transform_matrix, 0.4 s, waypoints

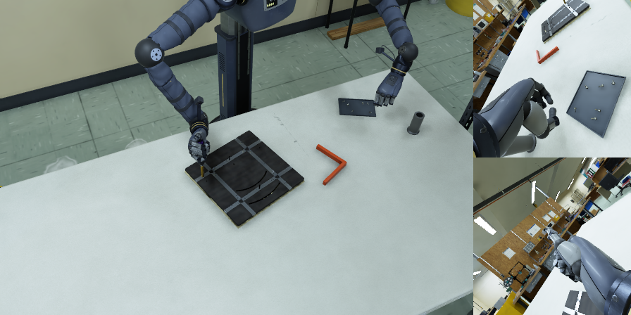R 426 -539 199, 99 10 12, 8 -98 19, 0, tips 65 95 80, 22 33 64, 5 30 59, -11 26 53, -28 40 72. L 558 187 74, 0 0 -100, -22 98 0, 1, tips 18 -35 106, 18 -59 108, 6 -43 74, -10 -40 66, -21 -39 59. Base. Camera 1246 -1119 1369, -49 41 -77, 64 77 0
right matrix: -0.137 0.077 0.988 0.426 0.178 -0.979 0.101 -0.539 0.974 0.190 0.121 0.199; gripper: 0.000; thumb: 0.065 0.095 0.080; index: 0.022 0.033 0.064; middle: 0.005 0.030 0.059; ring: -0.011 0.026 0.053; little: -0.028 0.040 0.072
left matrix: -0.976 -0.218 0.003 0.558 -0.218 0.976 -0.001 0.187 -0.003 -0.002 -1.000 0.074; gripper: 0.001; thumb: 0.018 -0.035 0.106; index: 0.018 -0.059 0.108; middle: 0.006 -0.043 0.074; ring: -0.010 -0.040 0.066; little: -0.021 -0.039 0.059
base: 0.000 0.000 0.000

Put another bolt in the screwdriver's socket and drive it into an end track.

right matrix: -0.134 0.077 0.988 0.426 0.174 -0.980 0.100 -0.539 0.976 0.185 0.118 0.192; thumb: 0.064 0.096 0.080; index: 0.021 0.034 0.062; middle: 0.005 0.032 0.059; ring: -0.011 0.028 0.051; little: -0.028 0.040 0.069
left matrix: -0.976 -0.218 0.003 0.558 -0.218 0.976 -0.001 0.186 -0.003 -0.001 -1.000 0.074; index: 0.019 -0.058 0.107; little: -0.021 -0.039 0.060
